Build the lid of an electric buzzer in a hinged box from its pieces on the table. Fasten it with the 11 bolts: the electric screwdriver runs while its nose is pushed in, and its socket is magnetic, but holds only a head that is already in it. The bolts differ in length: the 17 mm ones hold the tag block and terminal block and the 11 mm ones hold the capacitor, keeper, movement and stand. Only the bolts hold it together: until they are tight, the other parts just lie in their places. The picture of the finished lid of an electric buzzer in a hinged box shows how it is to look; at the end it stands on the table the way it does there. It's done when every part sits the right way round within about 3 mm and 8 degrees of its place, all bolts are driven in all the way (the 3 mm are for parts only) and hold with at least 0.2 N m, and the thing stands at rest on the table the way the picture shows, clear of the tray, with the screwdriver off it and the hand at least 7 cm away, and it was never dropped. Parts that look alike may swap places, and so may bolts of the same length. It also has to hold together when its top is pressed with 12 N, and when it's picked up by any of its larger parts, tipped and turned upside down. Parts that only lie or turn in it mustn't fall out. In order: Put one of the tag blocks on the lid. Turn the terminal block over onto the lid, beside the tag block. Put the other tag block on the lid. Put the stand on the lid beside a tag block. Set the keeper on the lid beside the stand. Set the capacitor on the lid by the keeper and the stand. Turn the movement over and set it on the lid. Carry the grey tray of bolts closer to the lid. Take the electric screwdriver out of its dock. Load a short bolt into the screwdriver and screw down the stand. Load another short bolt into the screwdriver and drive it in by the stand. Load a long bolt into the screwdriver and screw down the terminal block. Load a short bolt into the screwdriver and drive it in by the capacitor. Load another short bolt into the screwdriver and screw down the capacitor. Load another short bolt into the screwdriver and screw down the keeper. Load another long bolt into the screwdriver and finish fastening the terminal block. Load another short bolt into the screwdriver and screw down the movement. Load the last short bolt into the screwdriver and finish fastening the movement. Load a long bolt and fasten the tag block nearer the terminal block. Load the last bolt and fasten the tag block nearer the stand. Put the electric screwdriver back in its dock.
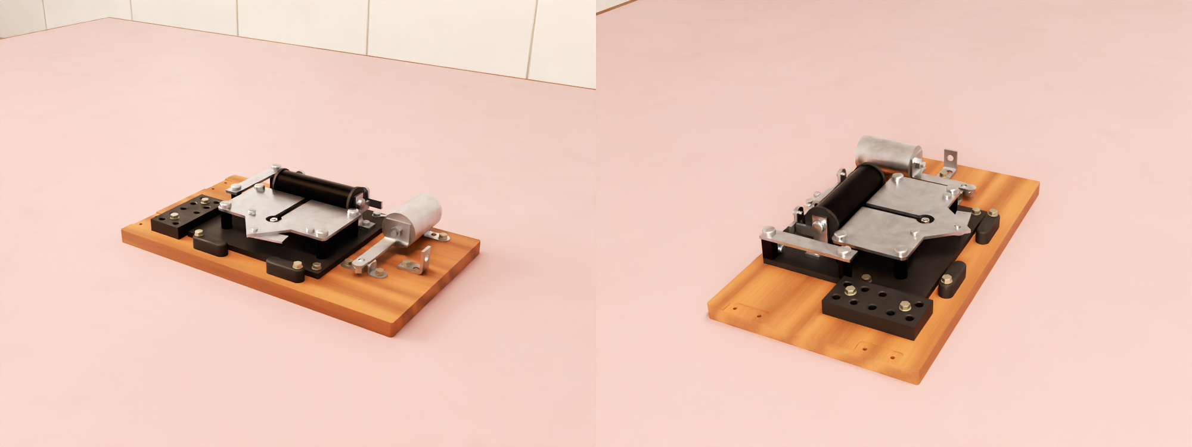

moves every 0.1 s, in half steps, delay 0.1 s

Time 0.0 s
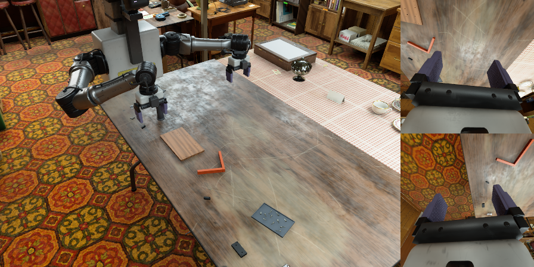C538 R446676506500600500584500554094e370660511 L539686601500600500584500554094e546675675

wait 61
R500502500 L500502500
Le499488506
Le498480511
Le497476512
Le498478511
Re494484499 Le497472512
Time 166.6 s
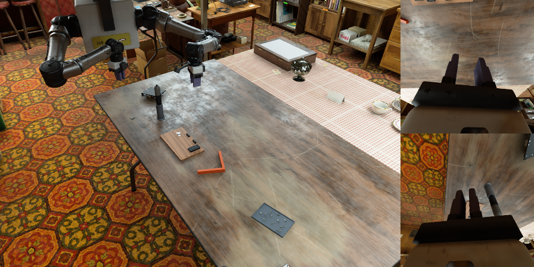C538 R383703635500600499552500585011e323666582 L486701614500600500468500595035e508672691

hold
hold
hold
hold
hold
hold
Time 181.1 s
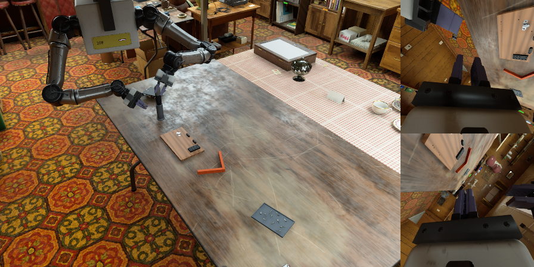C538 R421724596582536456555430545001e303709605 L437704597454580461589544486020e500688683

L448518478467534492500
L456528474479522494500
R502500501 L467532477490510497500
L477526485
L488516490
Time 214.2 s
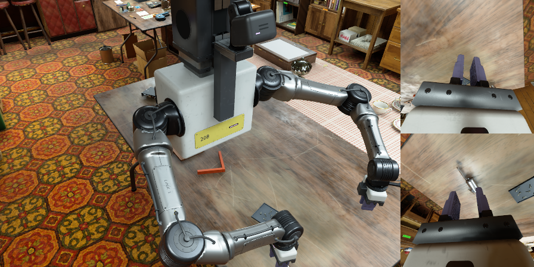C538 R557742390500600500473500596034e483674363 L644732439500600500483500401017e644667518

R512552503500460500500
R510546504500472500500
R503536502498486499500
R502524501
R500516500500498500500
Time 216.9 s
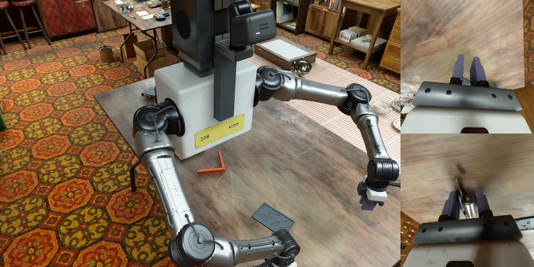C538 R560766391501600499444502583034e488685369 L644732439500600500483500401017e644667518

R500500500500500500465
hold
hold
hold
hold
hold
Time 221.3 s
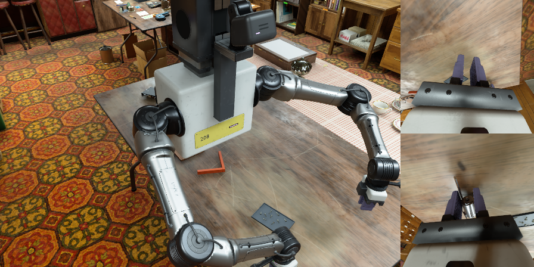C538 R560761391501600499444502583026e487684368 L641730437495600498490497401017e644667518

R510422504499526483500 L445468456490460531500
R517436503498538473500 L441464454490458534500
R518450504500546467500 L441464454494458536500
R522454507502550463500 L443464455496460537500
R522456507506550464500 L444464453497460538500
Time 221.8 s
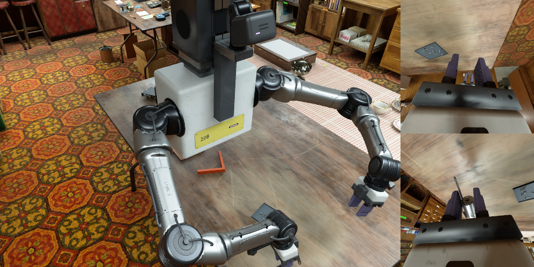C538 R563744391521597494473512596026e481678363 L626722425469594484529493404035e644670514

R523458505509548463500 L443464452499462539500
R521456504510546461500 L444464453502462542500
R520456506514546459500 L443466455505464541500e496510476
R520456506517544458500 L445464456507466542500
R522456507518542460500 L445464456507468545500
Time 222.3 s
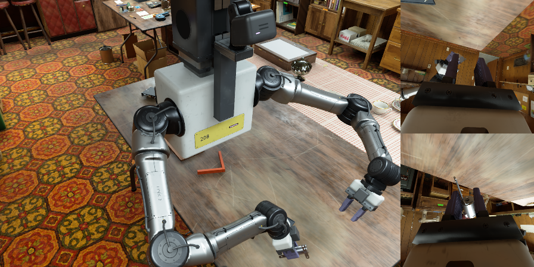C538 R569732393550586488519503598026e472684364 L611712413446579471559511420035e643673509

R520454506521540459500e475540517 L445464456509468546500
R519454507525538457500 L443462455511470547500
R518454504525536457500 L446460454514474546500
R517454506528534456500 L447462457515476547500
R519452507530532455500 L445466456515478545500e488520467
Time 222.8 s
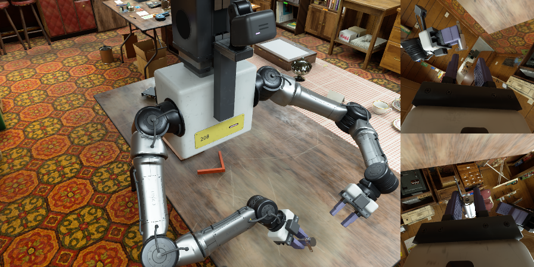C538 R573720394574565482547470583026e465696370 L597702401427556461567545441035e641678502

R517454506532528456500 L440476456512482541500
R516458505529524461500e491544537 L444486461510488530500
R511466505522516469500 L453502470505494515500
R508478503514510481500 L466508479501498506500
R504492500508504491500 L475510487
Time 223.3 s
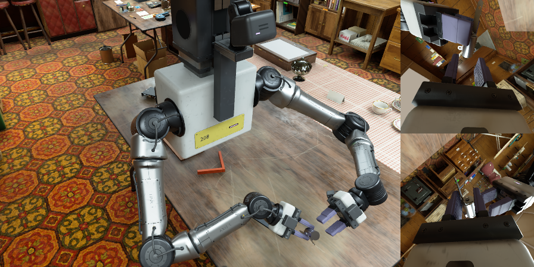C538 R577710395588543478546436561026e462708379 L584698391419540456558566453035e637684493

L486506492
L495504497
hold
hold
hold
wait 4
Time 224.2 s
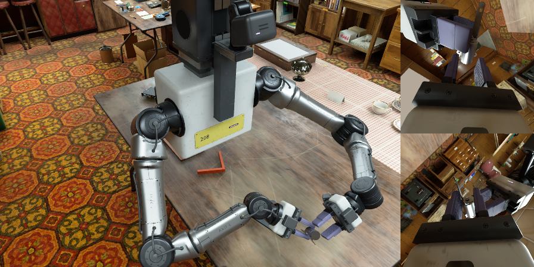C538 R578709395588542478546434560026e462710381 L581699390419539456558567453035e636685491

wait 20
L495500497
L488502493
L483504489
L483506489
L486508492
L488508493
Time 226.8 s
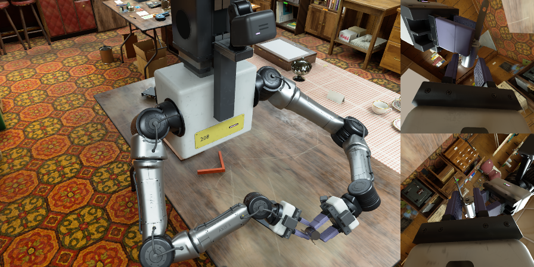C538 R578709395588542478546434560026e462710381 L578700388419539456558567453035e634686488

L490504496
hold
L500500500
L500500500500500500465
hold
hold
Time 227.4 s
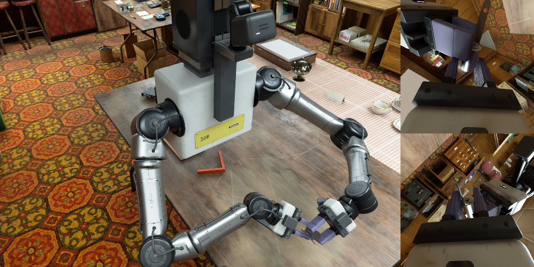C538 R578709395588542478546434560026e462710381 L576701387419539456558567453035e634687487

hold
hold
hold
hold
hold
hold
L500500500
hold
R500500500
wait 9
R500500500500500500514
R500500500500500500507
hold
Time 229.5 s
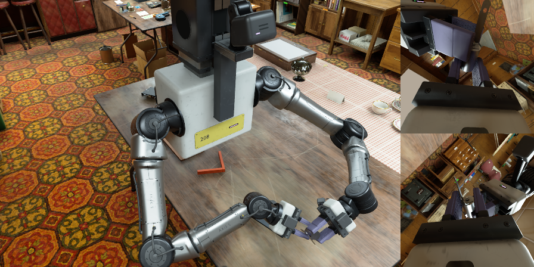C538 R577709396588542478546434560026e462710381 L576701387419539456558567453026e634687487

hold
R497498501
R481490504
R461482509499500502500
R444478503499500506500
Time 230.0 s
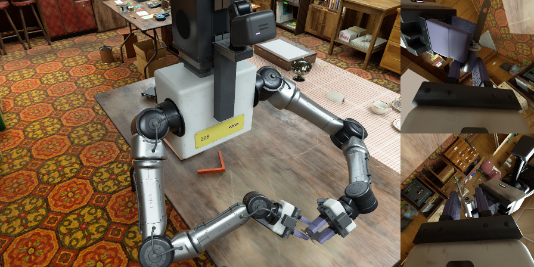C538 R576708396588542478546434560033e461710380 L576701387419539456558567453026e634687487

R433478491498498515500
R425486465496494528500e447432446
R420496443495490542500 L497500501499502497500
R417498429495486549500 L487502513500504486500
R417498429496484552500 L472504530499508471500e521462501
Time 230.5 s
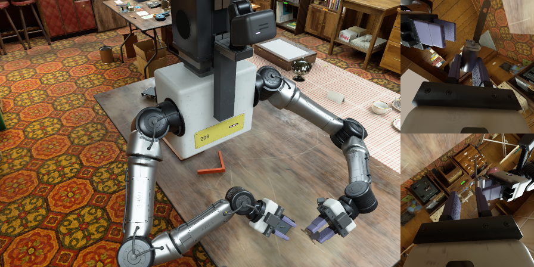C538 R558704390580557480555445563033e448698371 L576701387419540456558566453026e634687487

R417496429497484550500 L460506546500512455500
R415496428498484548500 L453506556502518444500
R414494430500482549500 L448504560506522442500
R414494430501482550500 L450504561506524442500
R415492428503480549500 L452506562507526443500
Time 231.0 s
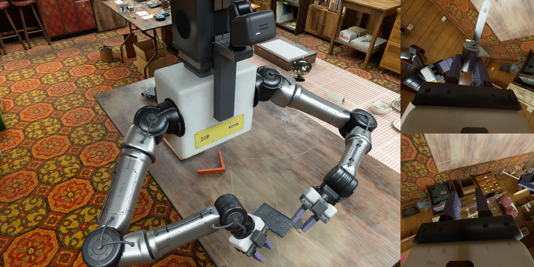C538 R536704372550586488563474573033e434676361 L566703399436569465573540445026e639674485

R414492430505480548500 L452506562511528445500
R414492430506480546500e480452494 L452504562512530446500
R418492432507480545500 L452502562514532447500
R432494446507484538500 L452502562518532448500
R452496463506488528500 L453502560521532452500
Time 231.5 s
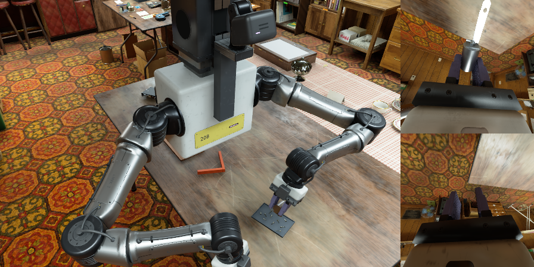C538 R514702354512599497555495583033e427663360 L553704415471594484569509428026e635663468

R475498480 L459502550519528462500
R491498492 L471500536514520474500
R498500499499500502500 L485500521510510485500
hold
hold
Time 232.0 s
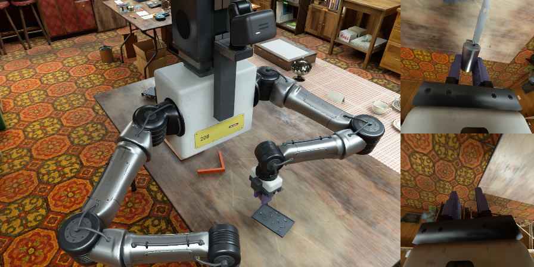C538 R508701349500600501551500586033e427661359 L545705426500600499554500416026e624657450

hold
hold
B499500500
B495500500
B490500500
B483500500
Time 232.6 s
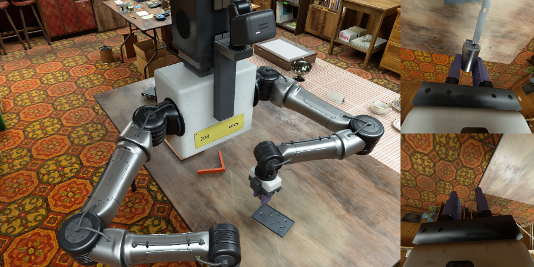C538 R508701350500600500551500586033e427661360 L544705427500600500554500416026e623657450

B476500500
B469500500
B464500500
B459500500
B453500500
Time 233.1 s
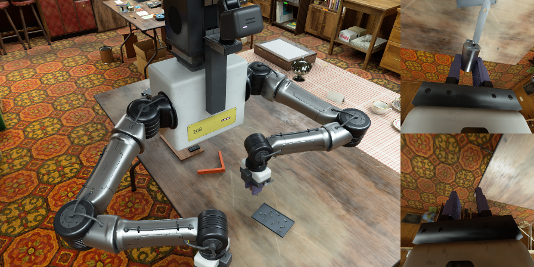C538 R500701361500600500551500586033e420661371 L537705438500600500554500416026e616657461

B448500500
B443500500
B439500500
B435500500
B433500500
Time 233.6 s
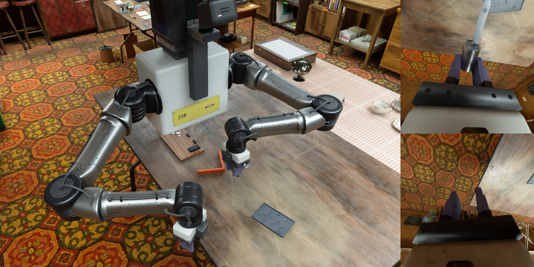C538 R485701384500600500551500586033e404661394 L522705461500600500554500416026e601657485

B430500499
B427500499
B425500500
B424500500
B424500500
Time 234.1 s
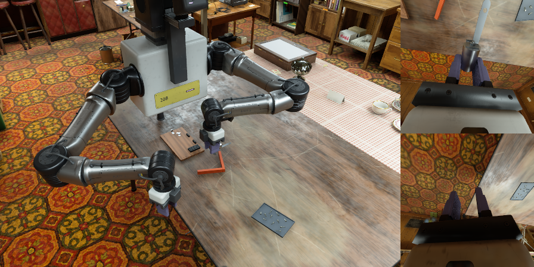C538 R465701415500600500551500586033e384661425 L502705493500600500554500416026e581657515

B424500500
B424500500
B425500500
B427500500
B429500500
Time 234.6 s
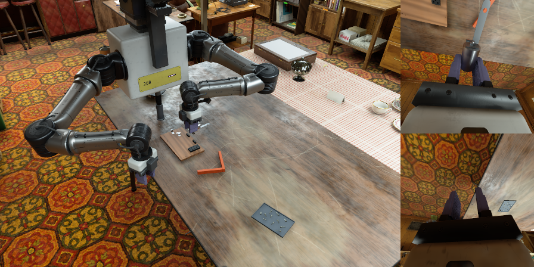C538 R443701449500600500551500586033e363661459 L480705526500600500554500416026e559657549

B432500500
B436500500
B439500500
B443500500
B447500500
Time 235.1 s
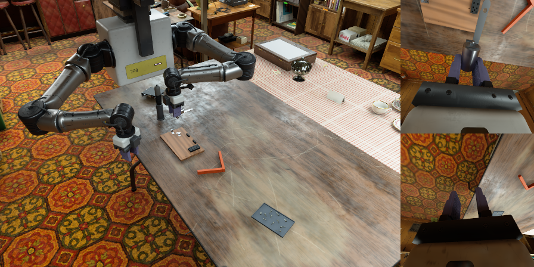C538 R424701478500600500551500586033e344661488 L461705555500600500554500416026e540657578

B453500499
B458500499
B464500500
B470500500
B476500500
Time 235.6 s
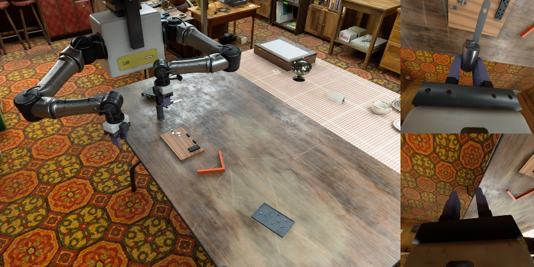C538 R411701498500600500551500586033e330661509 L448705576500600500554500416026e527657598

B482500500
B488500500
hold
hold
hold
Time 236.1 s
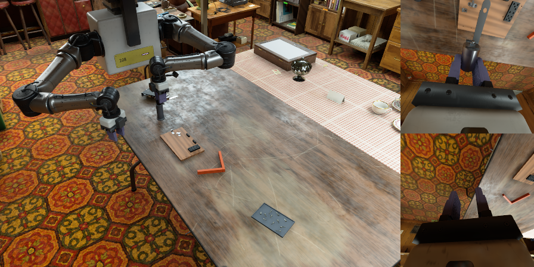C538 R406701506500600500551500586033e326661516 L443705583500600500554500416026e522657605

hold
hold
hold
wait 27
L500502500
L500520500
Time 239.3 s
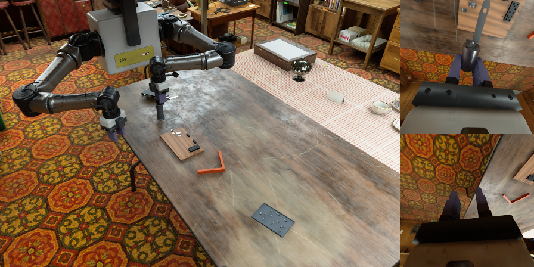C538 R406701505500600500551500586033e326661516 L443705582500600500554500416026e523657605

L500544500
L500572500
L500590500
L499598502
L500598504
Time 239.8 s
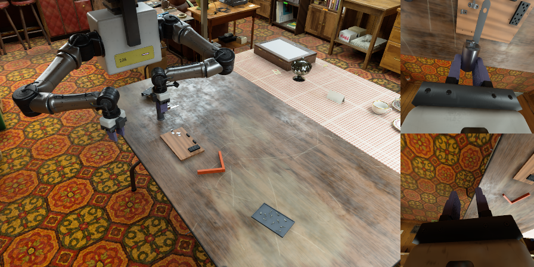C538 R406701505500600500551500586033e326661516 L443721582500600501554501416026e522666607

L499600502499502502500
L500600500
L500598500
L499592502e484544511
L499576502
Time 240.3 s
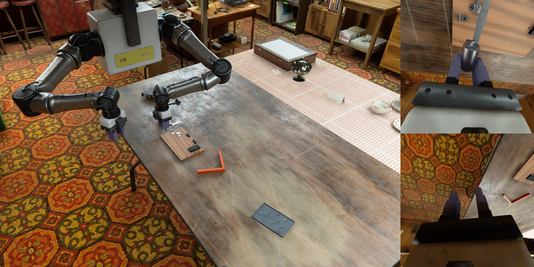C538 R407701505500600500551500586033e326661516 L443748583499600500553501415026e519681611

L500556500
L501538498
L501524498
L501512498
hold
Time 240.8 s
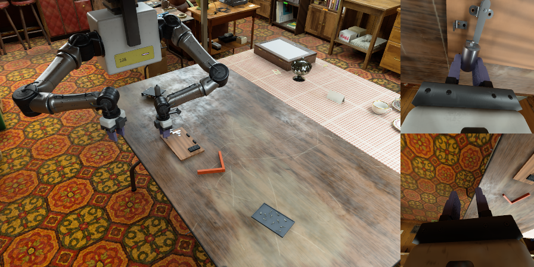C538 R406701505500600500551500586033e326661516 L443760583499600500553501415026e516688613

hold
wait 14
L500502500
L500508500
L500514500
L500514500
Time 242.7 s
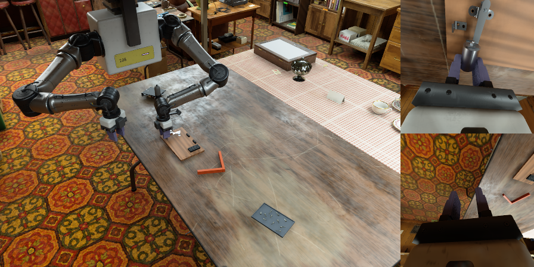C538 R406701505500600500551500586033e326661516 L443761583499600500553501415026e516689613

L499512502
hold
hold
L500502500
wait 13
L500502500500500500515
L500502500500500500506
hold
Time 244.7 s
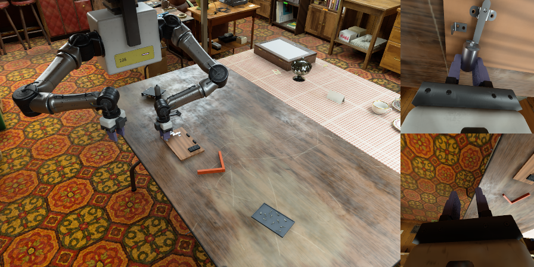C538 R407701505500600500551500586033e326661516 L443763583499600500553501415026e515690614

hold
hold
hold
hold
hold
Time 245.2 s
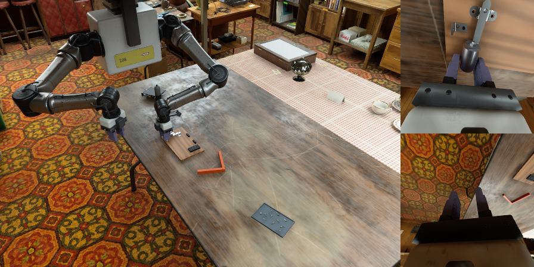C538 R406701505500600500551500586033e326661516 L443763583499600500553501415032e515690614

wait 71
L500486500
L500460500
L508432495498498496494
L522412488496494491500e521446485
L544410475492488483500
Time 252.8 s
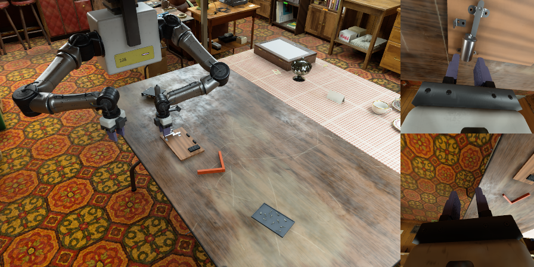C538 R406701505500600500551500586033e326661516 L444753582501600499554499416032e517687613

L564420465486482473504
L579430460482478465500
L587432455479476461500
L590430454477476462500
L587430455476478464500e518440494
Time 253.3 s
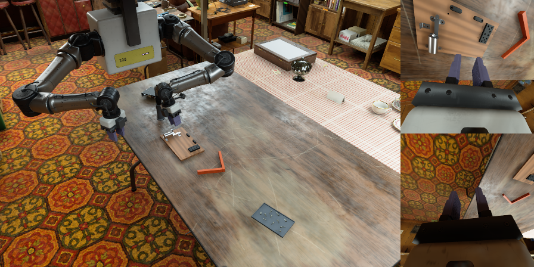C538 R407701505500600500551500586033e326661516 L463733572529595487564471429026e523671610

L586430457474478465500
L585428454472480466500
L585428454470480465500
L586428457469482467500
L585428458468482468500e514450508
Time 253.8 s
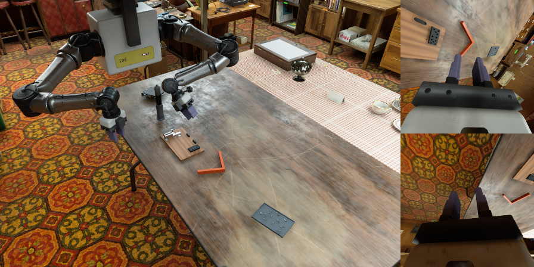C538 R406701505500600500551500586033e326661516 L485714560559576473561436453026e527657610

L584426460468484468500
L572434464470486472500
L556448474476490478500
L537468483485494486500
L517484492493498493500
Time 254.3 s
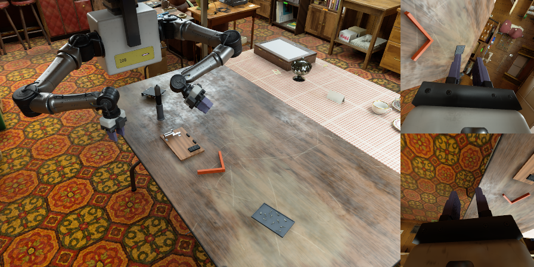C538 R406701505500600500551500586033e326661516 L504698551578552466547415479026e530647613

hold
hold
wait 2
B498500500
B493500500
B486500500
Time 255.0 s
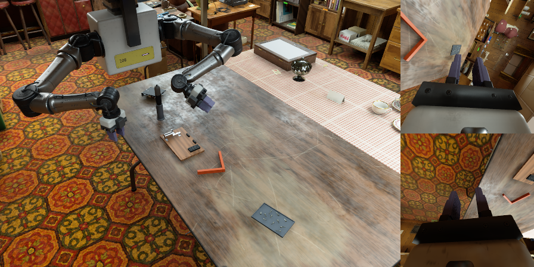C538 R406701505500600500551500586033e326661516 L505697551579550465546413480026e530646614

B480500500
B474500500
B468500500
B462500500
B457500500
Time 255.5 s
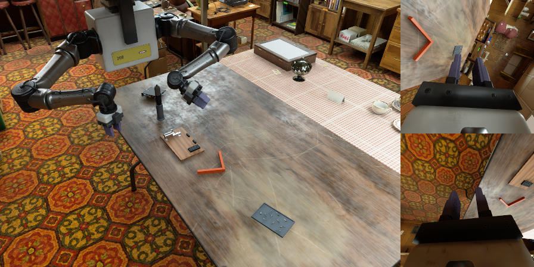C538 R400701515500600500551500586033e320661525 L499697560579550465546413480026e524646623

B451500500
B446500500
B442500500
B439500500
B436499500
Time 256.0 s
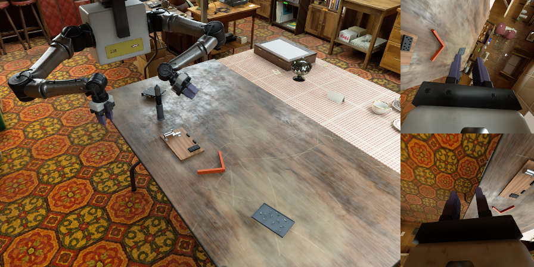C538 R386701537500600500551500586033e306661547 L485697582579550465546413480026e510646645

B432499500
B428500500
B427500500
B425500500
B424500499
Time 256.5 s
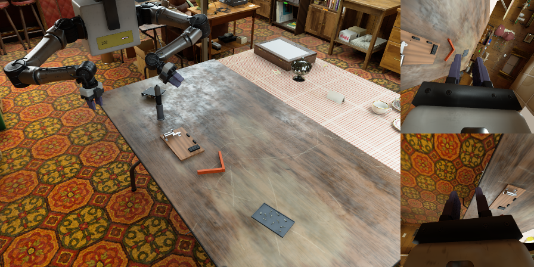C538 R367701567500600500551500586033e286661577 L465697613579550465546413480026e490646675

B423500500
B424500500
B424500500
B425499500
B426499500
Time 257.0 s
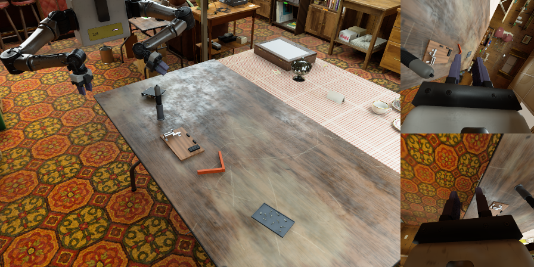C538 R345701601500600500551500586033e264661611 L443697646579550465546413480026e469646709

B428500500
B430500500
B434500500
B437500500
B441500500
